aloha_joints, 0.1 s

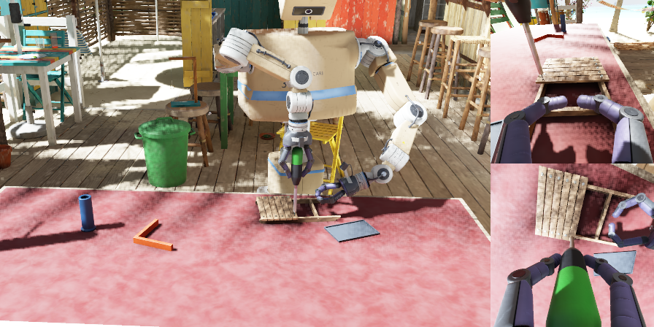R joints 110 10 -121 98 -60 15 88, 387 -135 175, 0 0 -100, 0 100 0, 29, tips 0 -23 146, 0 22 146. L joints 46 18 -82 64 -33 32 114, 333 -40 53, -15 -93 -34, -99 16 0, 12, tips 0 15 130, 0 -14 131. Torso joints 530. Base. Camera 1845 -668 828, -90 23 -37, 24 97 0
[0.801, 0.318, -1.435, 1.114, -0.584, 0.551, 1.989, 0.10, 0.000, 0.015, 0.130, 0.000, -0.014, 0.131, 1.928, 0.168, -2.111, 1.716, -1.045, 0.266, 1.529, 0.23, 0.000, -0.023, 0.146, 0.000, 0.022, 0.146, 0.530, 0.000, 0.000, 0.000]

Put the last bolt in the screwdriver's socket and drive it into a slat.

[0.801, 0.318, -1.435, 1.114, -0.584, 0.551, 1.989, 0.10, 0.000, 0.015, 0.130, 0.000, -0.014, 0.131, 1.927, 0.169, -2.111, 1.716, -1.044, 0.266, 1.528, 0.11, 0.000, -0.001, 0.138, 0.000, -0.008, 0.133, 0.530, 0.000, 0.000, 0.000]
